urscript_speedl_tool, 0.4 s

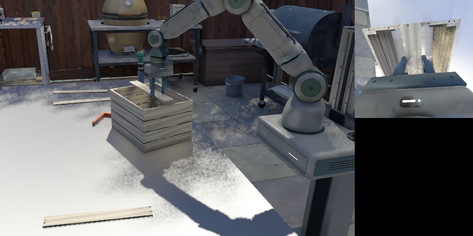R -69 450 1388, -1 100 -1, -83 -2 -55, 42. Base. Camera 662, 1 37 93, 100 -2 0

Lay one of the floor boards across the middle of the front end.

speedl(in_tool([0.000, 0.000, 0.029, 0.00, 0.00, 0.00]), a=5)
rq_move(182)
set_base([0.000, 0.000, 0.000])
